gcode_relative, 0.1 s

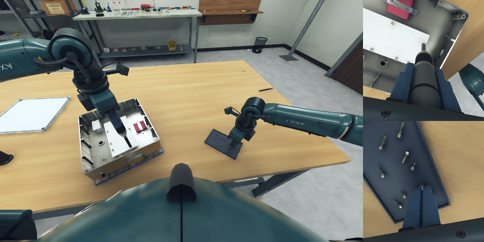R 424 -234 15, 0 0 -100, 71 -71 0, 2. L 384 209 210, 1 -1 -100, -76 -64 0, 29. Base. Head 0 48. Camera 108 0 515, 67 0 -74, 0 -100 0

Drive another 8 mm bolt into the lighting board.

T1 G91 G1 X0.0 Y0.0 Z0.0 A0.0 B0.0 C0.0 S0.0
T2 G91 G1 X-1.9 Y0.5 Z0.0 A0.0 B0.0 C0.0 S15.6
